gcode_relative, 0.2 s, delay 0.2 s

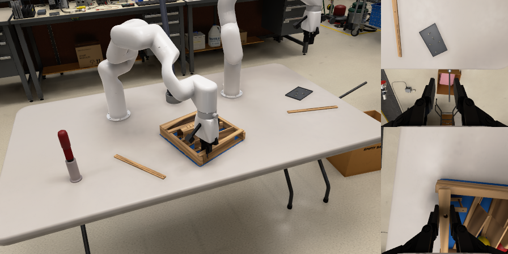R 587 -35 73, 0 -2 -100, -92 -39 1, 19. L 153 740 298, 0 0 -100, -100 0 0, 35. Camera 1566 -414 833, -81 26 -53, 33 94 -4

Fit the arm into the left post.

T1 G91 G1 X-0.5 Y-1.1 Z-1.1 A0.0 B0.0 C0.0 S8.9
